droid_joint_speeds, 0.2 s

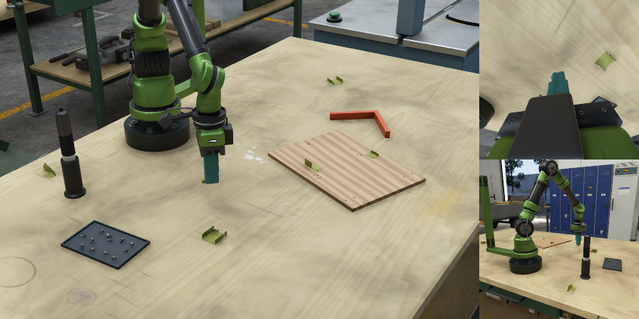R joints 41 21 14 116 -21 51 -81, 324 -177 833, 0 -1 -100, 72 -70 1, 0. Camera 1064 -1059 1503, -53 70 -48, 80 59 -2

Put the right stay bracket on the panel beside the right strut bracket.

[-0.63, 0.19, -0.12, -0.34, 0.01, 0.17, 1.38, 1.00]
